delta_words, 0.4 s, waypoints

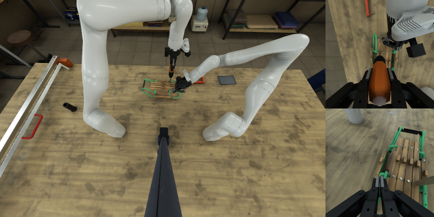R 92 700 464, -69 70 -18, -26 0 97, 1. L 61 540 547, -3 100 0, -3 0 -100, 33. Camera 803, 0 91 41, 100 0 0

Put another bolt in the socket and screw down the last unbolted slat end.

R right 1 down 3 away 1 tipaway 0 open 5 L down 5 away 1 tipaway 0 close 10
